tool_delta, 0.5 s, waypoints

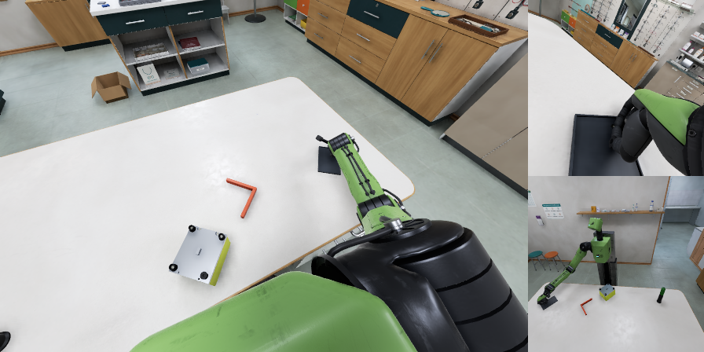R 327 677 582, 0 99 14, 67 -10 74, 0, tips 18 40 105, 19 54 107, 6 44 64, -10 42 58. Base. Head -22 56. Camera 1435, 0 83 56, 100 0 0

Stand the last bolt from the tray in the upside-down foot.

R500500498500500500500t500502499i500498499m500500501r500500501 B500500500 E500499
